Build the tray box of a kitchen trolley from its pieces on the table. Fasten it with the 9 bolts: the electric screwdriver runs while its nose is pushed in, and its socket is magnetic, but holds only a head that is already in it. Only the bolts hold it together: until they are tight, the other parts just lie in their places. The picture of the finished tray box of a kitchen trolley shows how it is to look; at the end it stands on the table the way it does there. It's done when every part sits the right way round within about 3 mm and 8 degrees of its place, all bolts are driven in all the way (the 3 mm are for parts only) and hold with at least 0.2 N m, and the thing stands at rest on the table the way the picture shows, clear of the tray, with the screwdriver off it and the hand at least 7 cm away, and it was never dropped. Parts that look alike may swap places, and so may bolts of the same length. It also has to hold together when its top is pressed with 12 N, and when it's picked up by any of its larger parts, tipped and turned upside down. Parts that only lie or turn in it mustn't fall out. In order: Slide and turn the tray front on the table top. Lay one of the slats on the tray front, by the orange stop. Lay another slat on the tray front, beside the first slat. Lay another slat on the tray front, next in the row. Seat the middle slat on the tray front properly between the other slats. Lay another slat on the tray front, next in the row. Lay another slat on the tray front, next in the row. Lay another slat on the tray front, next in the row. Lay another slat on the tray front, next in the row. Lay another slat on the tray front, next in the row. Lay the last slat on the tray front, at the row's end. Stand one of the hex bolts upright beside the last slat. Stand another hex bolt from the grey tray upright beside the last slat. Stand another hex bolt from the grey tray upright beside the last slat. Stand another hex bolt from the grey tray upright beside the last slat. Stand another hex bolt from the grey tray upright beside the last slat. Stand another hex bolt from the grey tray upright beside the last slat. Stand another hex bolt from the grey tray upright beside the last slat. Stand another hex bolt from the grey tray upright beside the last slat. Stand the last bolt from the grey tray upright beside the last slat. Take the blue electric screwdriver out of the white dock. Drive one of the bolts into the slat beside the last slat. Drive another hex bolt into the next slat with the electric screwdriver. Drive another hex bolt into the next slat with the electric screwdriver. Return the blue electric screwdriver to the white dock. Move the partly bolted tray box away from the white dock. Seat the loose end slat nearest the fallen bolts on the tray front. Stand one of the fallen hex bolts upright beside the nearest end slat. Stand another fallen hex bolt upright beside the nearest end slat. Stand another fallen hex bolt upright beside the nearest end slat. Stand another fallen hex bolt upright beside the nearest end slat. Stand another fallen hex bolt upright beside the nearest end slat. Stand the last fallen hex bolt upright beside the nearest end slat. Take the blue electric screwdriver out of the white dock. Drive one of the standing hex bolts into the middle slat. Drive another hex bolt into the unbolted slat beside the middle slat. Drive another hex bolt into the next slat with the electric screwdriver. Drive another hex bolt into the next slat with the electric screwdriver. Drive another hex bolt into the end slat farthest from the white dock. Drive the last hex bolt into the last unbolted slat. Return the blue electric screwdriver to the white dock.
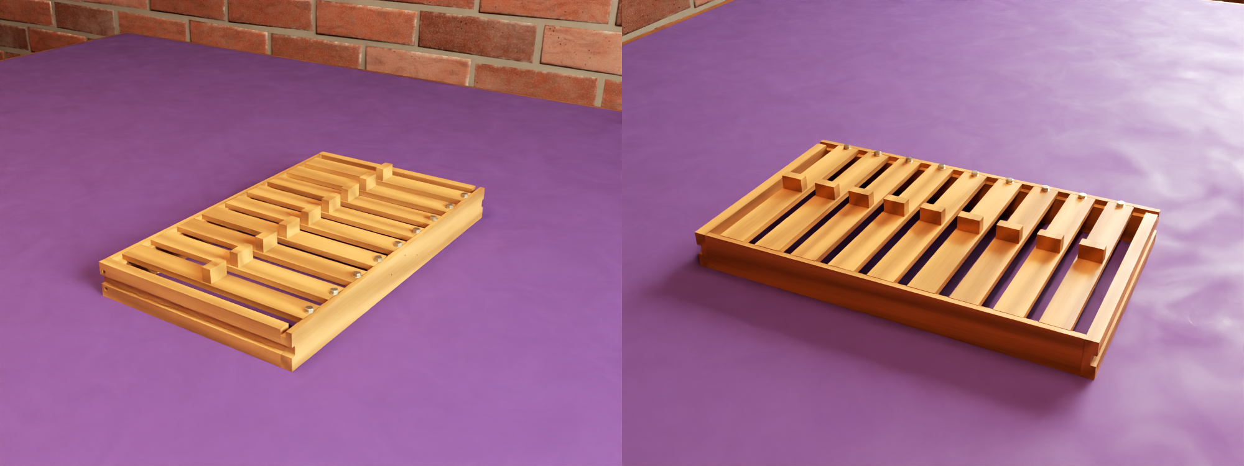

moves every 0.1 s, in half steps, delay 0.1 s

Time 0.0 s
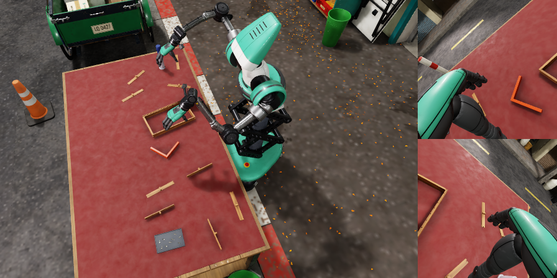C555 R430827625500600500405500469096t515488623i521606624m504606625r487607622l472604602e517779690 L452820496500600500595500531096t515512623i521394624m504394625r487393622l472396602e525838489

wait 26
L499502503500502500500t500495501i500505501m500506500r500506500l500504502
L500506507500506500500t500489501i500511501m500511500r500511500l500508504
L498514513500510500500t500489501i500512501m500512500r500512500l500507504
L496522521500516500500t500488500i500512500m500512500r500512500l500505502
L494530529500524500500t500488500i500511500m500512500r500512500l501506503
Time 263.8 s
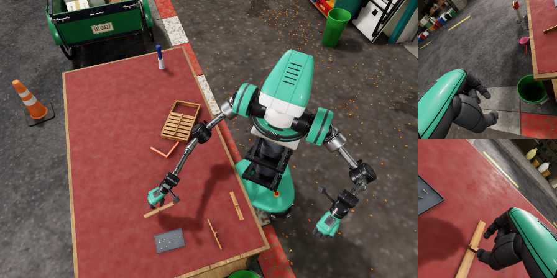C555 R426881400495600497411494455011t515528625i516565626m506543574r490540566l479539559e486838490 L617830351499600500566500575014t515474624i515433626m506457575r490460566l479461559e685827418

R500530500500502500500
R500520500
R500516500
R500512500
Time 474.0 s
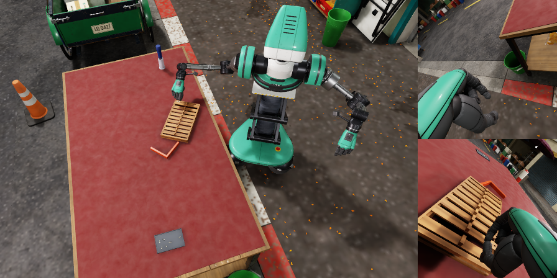C555 R448879591498598479477479405000t517539606i519551608m507543571r490541563l478539558e528859647 L664830454499600500546500589014t515474624i515433626m506457575r490460566l479461559e713828535

R500518504
R498512501
R500506500
hold
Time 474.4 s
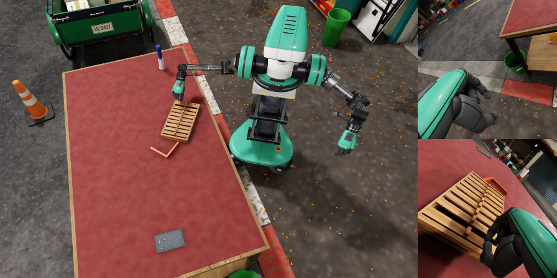C555 R448883593499598479476479405000t517539606i519551608m507543571r490541563l478539558e529860647 L664830454499600500546500589014t515474624i515433626m506457575r490460566l479461559e713828535

hold
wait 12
R500500500
R500504500
R500508500
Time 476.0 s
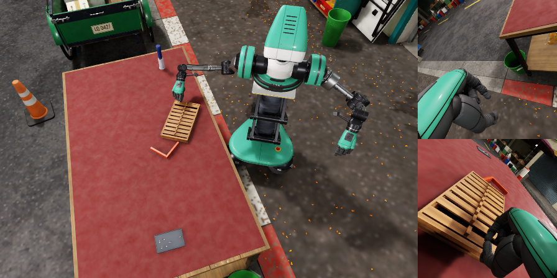C555 R448883592498598479476479405000t517539606i519551608m507543571r490541563l478539558e529860647 L664830454499600500546500589014t515474624i515433626m506457575r490460566l479461559e713828535

R500512500
R500512500
R500512500
R500510500
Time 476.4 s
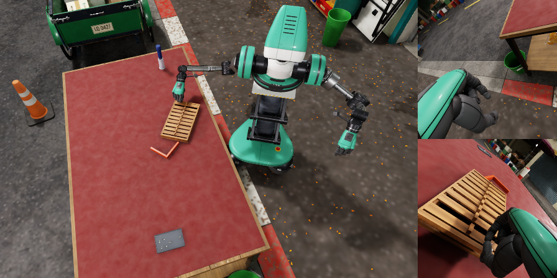C555 R448886592499598479476479405000t517539606i519551608m507543571r490541563l478539558e530861647 L664830454499600500546500589014t515474624i515433626m506457575r490460566l479461559e713828535

hold
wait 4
R500500500
R500502500
hold
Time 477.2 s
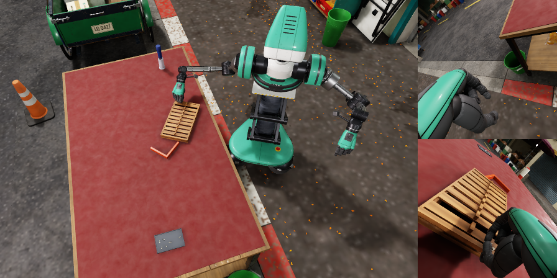C555 R448887592499598479476479405000t517539606i519551608m507543571r490541563l478539558e530861647 L664830454499600500546500589014t515474624i515433626m506457575r490460566l479461559e713828535

R500502500
R500504500
hold
R500502500
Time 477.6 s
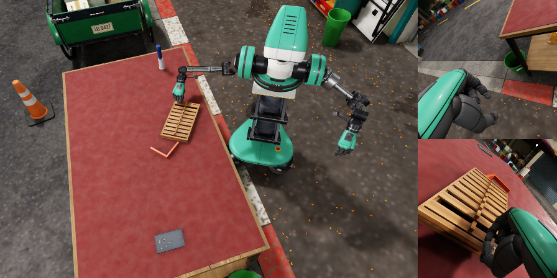C555 R448888592499598479476479405000t517539606i519551608m507543571r490541563l478539558e530861647 L664830454499600500546500589014t515474624i515433626m506457575r490460566l479461559e713828535

hold
R500502500
hold
R500502500
R500502500
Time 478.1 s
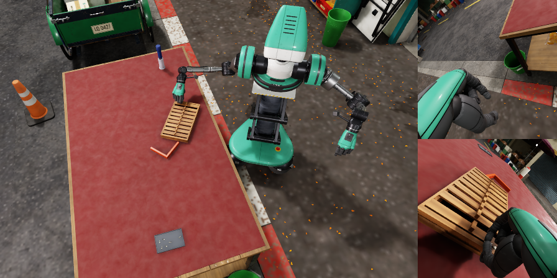C555 R448888592499598479476479405000t517539606i519551608m507543571r490541563l478539558e530861646 L664830454499600500546500589014t515474624i515433626m506457575r490460566l479461559e713828535

R500502500
R500500500
hold
hold
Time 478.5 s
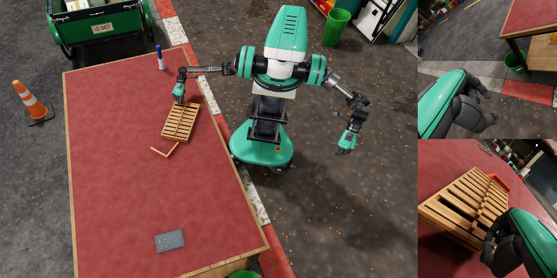C555 R448889592498598479476479405000t517539606i519551608m507543571r490541563l478539558e530861646 L664830454499600500546500589014t515474624i515433626m506457575r490460566l479461559e713828535

hold
hold
hold
hold
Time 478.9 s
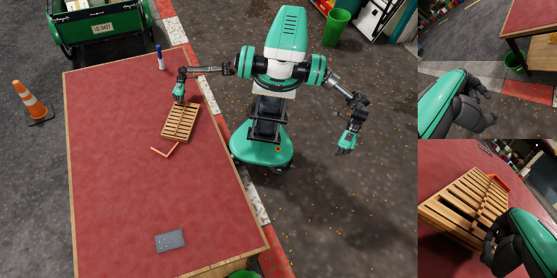C555 R448889592499598479476479405000t517539606i519551608m507543571r490541563l478539558e530861646 L664830454499600500546500589014t515474624i515433626m506457575r490460566l479461559e713828535

Rt500501500i500499500
Rt500499500i500501500
Rt500498500
Rt500497500i500502500
Rt500497500i500503500
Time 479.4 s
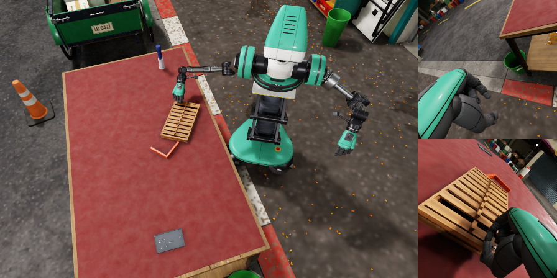C555 R448889592499598479476479405000t517538606i519552608m507543571r490541563l478539558e530861646 L664830454499600500546500589014t515474624i515433626m506457575r490460566l479461559e713828535

hold
Rt500498501
Rt500498501
hold
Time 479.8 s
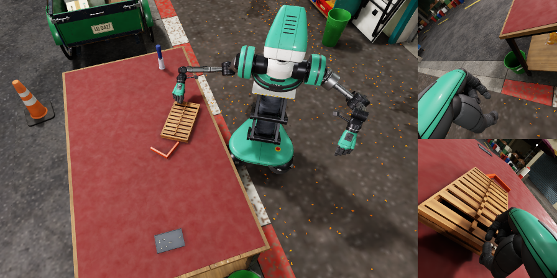C555 R448889592499598479476479405000t517536606i519555608m507543571r490541563l478539558e530861646 L664830454499600500546500589014t515474624i515433626m506457575r490460566l479461559e713828535

Rt500498501
hold
hold
R500500500t500498501
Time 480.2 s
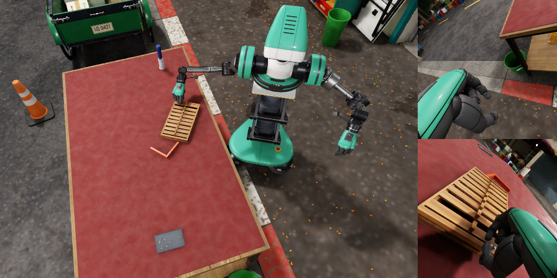C555 R448888592499598479476479405000t517535606i519555608m507543571r490541563l478539558e530861646 L664830454499600500546500589014t515474624i515433626m506457575r490460566l479461559e713828535

R500498500
R500496500
R498490501
R498482501t500501500i499502500m500500501r500500501l500500501
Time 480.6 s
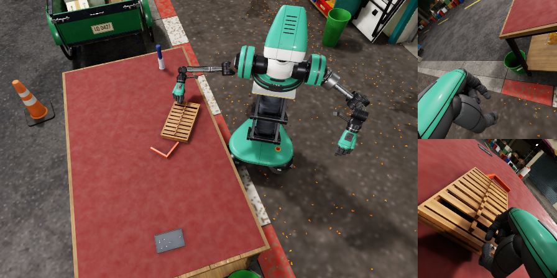C555 R448888592499598479476479405000t517534607i519555608m507543571r490541563l478539558e530861646 L664830454499600500546500589014t515474624i515433626m506457575r490460566l479461559e713828535

R492466502t500500499i499505500m500500502r500500502
R481444504l500500501
R480438505m499500502r500499502
R481448504l500500501
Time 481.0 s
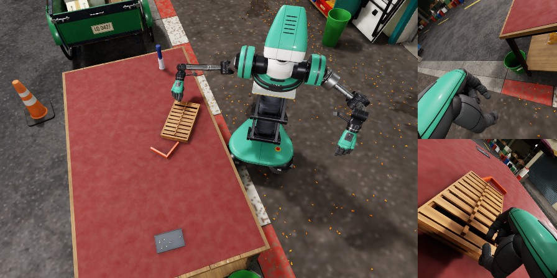C555 R446881593498598479476479405002t517534606i518559608m507543573r490541565l478539559e527859647 L664830454499600500546500589014t515474624i515433626m506457575r490460566l479461559e713828535

R488466503t500500501
R494484501
hold
hold
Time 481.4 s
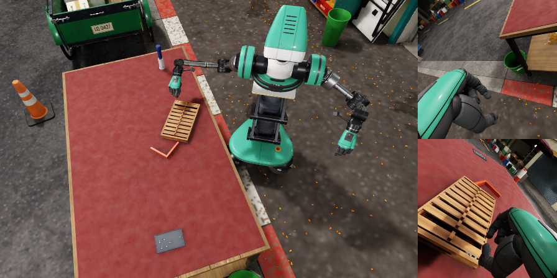C555 R443873593499598479476479405003t517534606i518560608m506543574r490540566l478539559e523856648 L664830454499600500546500589014t515474624i515433626m506457575r490460566l479461559e713828535

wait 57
B503501500
B507502500
B510503500
B514503500
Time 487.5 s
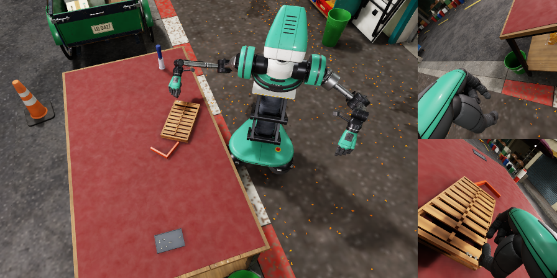C555 R443873592499598479476479405003t517534607i518560608m506543574r490540566l478539559e523856647 L664830453499600500546501589014t515474624i515433626m506457575r490460566l479461559e713828534

B518504500
B521505500
B525507500
B528508500
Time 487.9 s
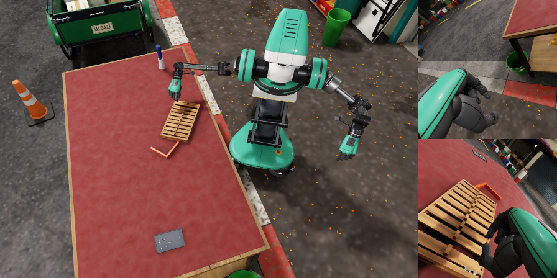C555 R443873585499598479476479405003t517534607i518560608m506543574r490540566l478539559e523856639 L665830445499600500546500589014t515474624i515433626m506457575r490460566l479461559e714828526

B531508500
B534508500
B537509500
B539510500
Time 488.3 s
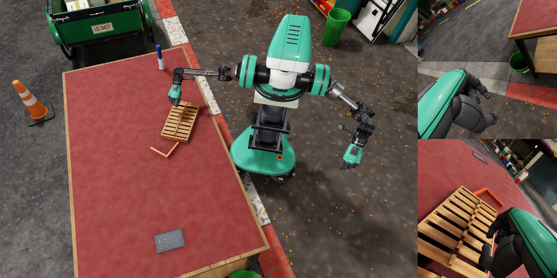C555 R444873571498598479476479405003t517534607i518560608m506543574r490540566l478539559e524856625 L665830432499600500546500589014t515474624i515433626m506457575r490460566l479461559e714828512

B542511500
B544512500
B545512500
B546512500
